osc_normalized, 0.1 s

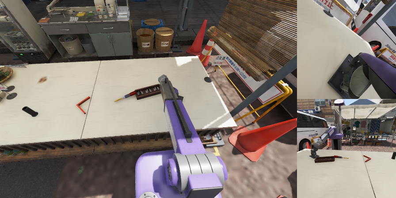R 685 -126 772, -1 1 -100, -34 -94 0, 0, tips 17 36 104, 19 60 104, 6 36 87, -8 32 78, -18 32 70. Base. Head -5 54. Camera 29 165 1653, 58 -5 -81, -9 -100 0

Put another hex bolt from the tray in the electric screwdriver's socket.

[0.019, -0.014, -0.007, -0.001, -0.006, 0.000, 0.99, 0.000, 0.000, 0.000, 0.000, 0.000, 0.000, 0.000, 0.000, 0.000, 0.000, 0.000, 0.000, 0.000, 0.000, 0.000, 0.000, 0.000, 0.000, 0.000, 0.000]
